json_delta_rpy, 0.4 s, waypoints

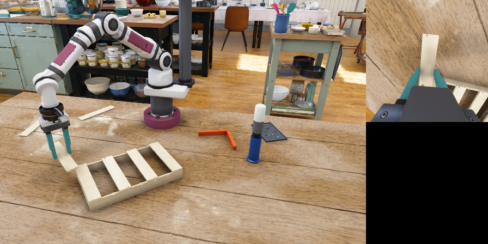R 442 -216 841, 0 -1 -100, -79 61 -1, 36. Camera 1113 360 1376, -86 -20 -47, -23 97 0

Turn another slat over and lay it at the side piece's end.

{"arm": {"position": {"x": 24.3, "y": 101.0, "z": 3.5}, "rotation": {"roll": 1.0, "pitch": 0.2, "yaw": -5.5}, "grip": 0.35}}
